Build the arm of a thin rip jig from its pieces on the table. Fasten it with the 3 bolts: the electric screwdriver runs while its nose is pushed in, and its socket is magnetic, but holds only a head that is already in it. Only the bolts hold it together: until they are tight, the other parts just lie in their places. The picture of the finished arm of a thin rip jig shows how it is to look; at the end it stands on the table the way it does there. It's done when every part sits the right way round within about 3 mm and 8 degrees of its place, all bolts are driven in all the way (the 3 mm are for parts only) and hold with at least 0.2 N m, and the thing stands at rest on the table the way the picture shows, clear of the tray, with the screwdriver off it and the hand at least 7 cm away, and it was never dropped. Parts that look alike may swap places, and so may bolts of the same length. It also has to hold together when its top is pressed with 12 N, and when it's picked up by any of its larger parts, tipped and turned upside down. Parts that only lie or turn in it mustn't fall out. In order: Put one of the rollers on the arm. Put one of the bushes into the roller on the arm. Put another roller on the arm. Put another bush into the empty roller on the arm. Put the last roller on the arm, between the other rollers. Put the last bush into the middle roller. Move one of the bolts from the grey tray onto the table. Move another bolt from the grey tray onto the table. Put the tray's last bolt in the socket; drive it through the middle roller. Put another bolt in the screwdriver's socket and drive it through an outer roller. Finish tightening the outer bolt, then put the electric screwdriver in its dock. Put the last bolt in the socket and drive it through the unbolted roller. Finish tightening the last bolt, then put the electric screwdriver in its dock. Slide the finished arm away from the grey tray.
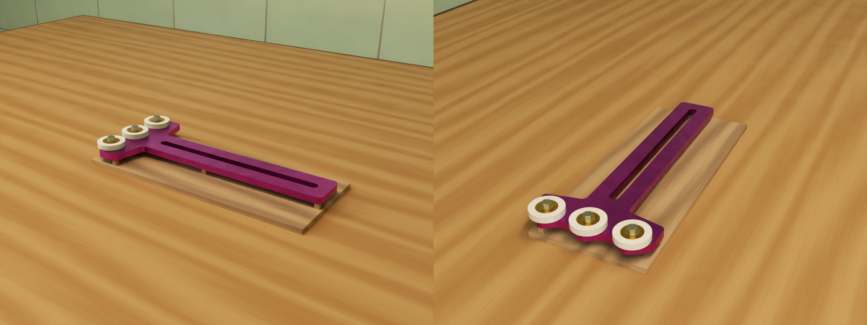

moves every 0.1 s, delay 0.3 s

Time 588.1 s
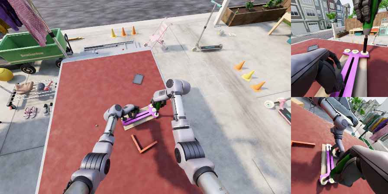C558 R518675343499600496401499515023t515526624i522564625m505565625r488543556l472540551e539627265 L482711344550586490459513410005t516468608i522439610m505456574r489460566l473462560e448637256 E500558

hold
Lt496502501
hold
hold
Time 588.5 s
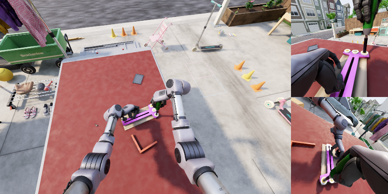C558 R518675343499600496401499515023t515526624i522564625m505565625r488543556l472540551e539627265 L482711344550586490459513410005t516468608i522439610m505456574r489460566l473462560e448637256 E500558

hold
hold
Lt497501502
hold
